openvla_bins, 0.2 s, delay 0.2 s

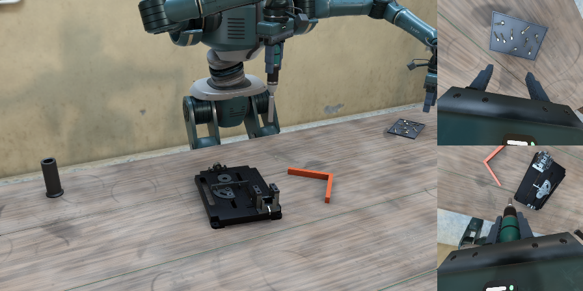R 146 -209 1116, 1 89 45, -61 36 -70, 30. L 739 -141 1472, 0 89 45, 60 -36 72, 70. Base. Camera 655, 0 -89 -45

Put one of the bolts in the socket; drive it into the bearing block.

128 128 128 128 128 128 0 127 130 135 128 128 128 134 128 128 128
